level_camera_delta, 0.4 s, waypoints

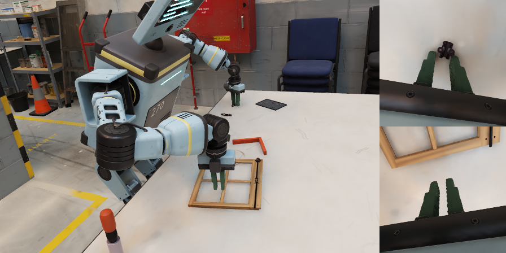R 22 641 916, 0 100 0, 98 0 -22, 13. L 185 741 1857, -1 100 0, -61 0 80, 24. Base. Camera 755, -5 42 91, 99 11 0

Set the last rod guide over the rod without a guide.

R500500500 L499502501500500500500 B500500500
